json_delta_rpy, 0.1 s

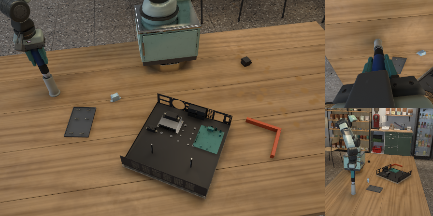R 141 -521 187, 0 2 -100, -10 99 2, 33. Camera 1050 -164 892, -64 8 -76, 15 99 -2

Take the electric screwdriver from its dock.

{"arm": {"position": {"x": -0.1, "y": 0.3, "z": 18.0}, "rotation": {"roll": -0.2, "pitch": 0.0, "yaw": -0.1}, "grip": 0.01}}
